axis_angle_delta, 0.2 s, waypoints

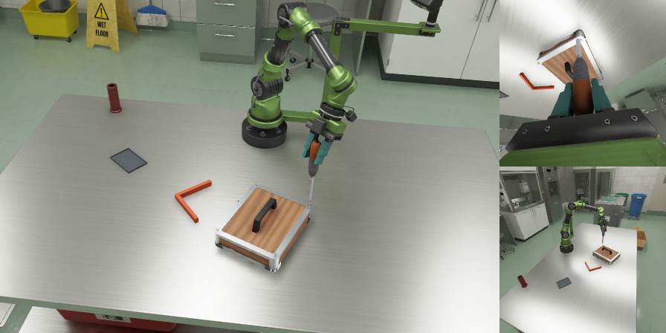R 412 164 242, 31 -26 -92, 64 77 0, 33. Camera 1494 81 1092, -76 -7 -64, -11 99 3

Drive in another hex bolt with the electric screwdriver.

position: 0.9 0.1 -0.6; rotation: 0.35 -0.86 0.37 0.1; gripper: 2.3
